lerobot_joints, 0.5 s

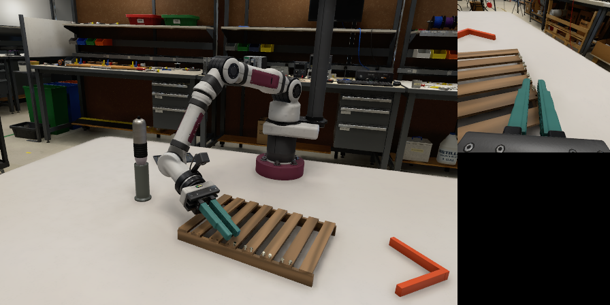R joints 28 70 77 59 83 10, 536 -26 55, 50 79 -35, 84 -54 1, 12. Camera 1126 136 428, -91 -27 -31, -29 96 3
{"j1.pos": 27.8, "j2.pos": 70.4, "j3.pos": 77.4, "j4.pos": 58.9, "j5.pos": 83.1, "j6.pos": 9.9, "grip.pos": 15}

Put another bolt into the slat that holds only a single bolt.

{"j1.pos": 36.9, "j2.pos": 55.6, "j3.pos": 102.2, "j4.pos": 65.1, "j5.pos": 69.3, "j6.pos": -1.3, "grip.pos": 15}
